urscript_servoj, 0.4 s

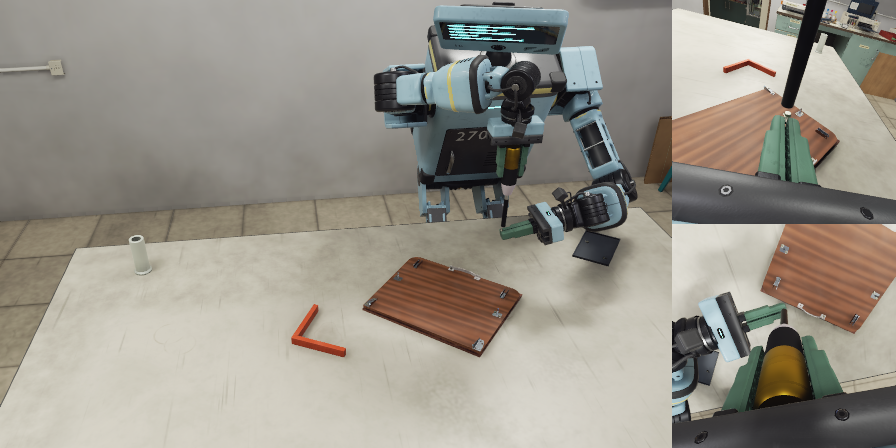R joints 141 19 -91 74 109 -102 59, 554 -93 350, 0 1 -100, -3 -100 -1, 35. L joints 74 13 -43 83 -82 58 -56, 550 -83 178, -1 -97 -23, -100 1 0, 2. Torso joints 387. Base. Camera 1791 -573 995, -85 6 -52, 8 100 -3
servoj([2.4636, 0.3231, -1.5796, 1.2860, 1.9031, -1.7801, 1.0292]) # right
rq_move(175) # right
servoj([1.2919, 0.2196, -0.7430, 1.4569, -1.4312, 1.0129, -0.9739]) # left
rq_move(251) # left
set_torso([0.387])
set_base([0.000, 0.000, 0.0000])

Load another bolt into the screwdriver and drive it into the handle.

servoj([2.4651, 0.3225, -1.5789, 1.2850, 1.9039, -1.7818, 1.0291]) # right
rq_move(198) # right
servoj([1.3038, 0.2229, -0.7387, 1.4568, -1.4265, 1.0199, -0.9652]) # left
rq_move(255) # left
set_base([0.000, 0.000, -0.0001])
